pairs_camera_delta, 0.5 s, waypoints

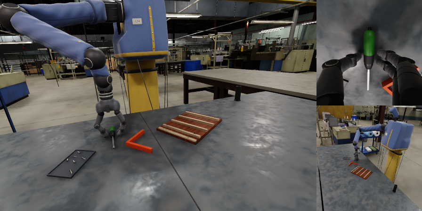R -230 134 753, 6 95 31, 96 -14 25, 42, tips 0 -33 177, 15 31 178, -15 31 178. Base. Camera 374, -6 -95 -31

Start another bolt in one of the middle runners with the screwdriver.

position x=-2 y=+2 z=+1 rotation rx=+0.9 ry=-2.1 rz=-0.5 grip=-11 thumb thumb_x=+0 thumb_y=+6 thumb_z=+0 index index_x=+0 index_y=-5 index_z=+0 middle middle_x=+0 middle_y=-5 middle_z=+0
